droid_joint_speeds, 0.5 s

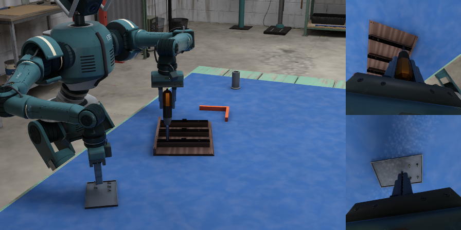R joints 75 58 -77 79 -97 87 150, 517 -392 46, 2 2 -100, -78 63 0, 2. L joints 96 7 -85 74 -85 97 18, 487 -21 171, -2 0 -100, -76 -65 1, 32. Torso joints 292. Base. Camera 1478 -1224 747, -58 73 -37, 78 62 -1

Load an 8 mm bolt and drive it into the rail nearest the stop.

[-0.08, 0.12, 0.12, 0.25, 0.19, -0.20, -1.37, 1.00, -0.10, 0.01, 0.13, -0.48, 0.24, 0.09, -0.43, 1.00, 0.000, 0.000, 0.000, 0.000]
